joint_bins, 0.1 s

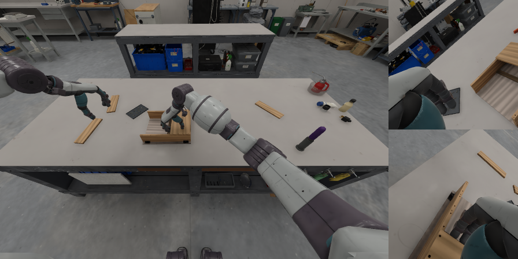R joints 68 10 -53 82 57 -84 -40, 700 118 96, 6 -21 -98, -2 98 -21, 67, tips 21 15 153, 30 101 155, 6 102 155. L joints -26 100 37 112 81 -43 19, 648 451 294, 0 0 -100, -96 27 0, 72, tips 21 -12 153, 30 -104 155, 6 -104 155. Torso joints 501. Base. Head 0 50. Camera 179 0 705, 64 0 -77, 0 -100 0

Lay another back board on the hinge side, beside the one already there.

128 128 128 128 128 128 128 143 128 128 128 128 128 128 128 128 128 128 128 128 128 128 128 128 155 128 128 128 128 128 128 128 128 128 128 128 128 128 128 128
